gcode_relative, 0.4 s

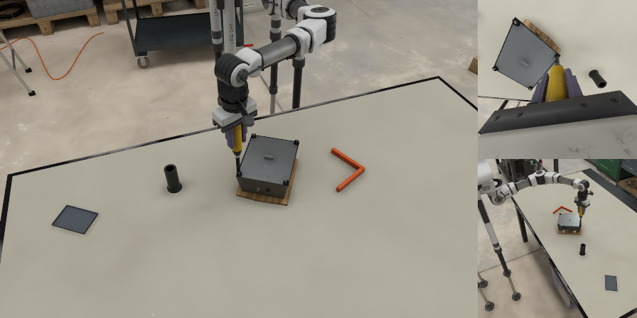R 777 -329 232, 0 1 -100, 34 -94 -1, 30. Base. Camera 1526 -526 954, -67 18 -72, 30 95 -4

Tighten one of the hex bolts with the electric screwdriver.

G91 G1 X0.4 Y0.0 Z-3.0 A0.0 B0.0 C0.0 S20.2
